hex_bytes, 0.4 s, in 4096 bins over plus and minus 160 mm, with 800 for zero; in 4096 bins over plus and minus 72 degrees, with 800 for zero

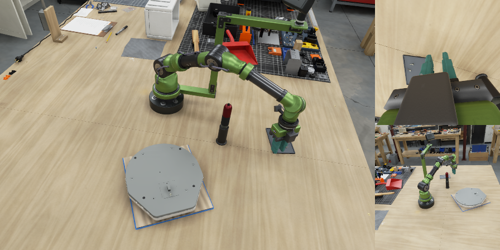R 393 809 705, 1 100 -4, -94 0 -34, 23. Camera 896, 3 70 71, 100 -5 0

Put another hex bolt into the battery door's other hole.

57D4328E88127DB4BAB94
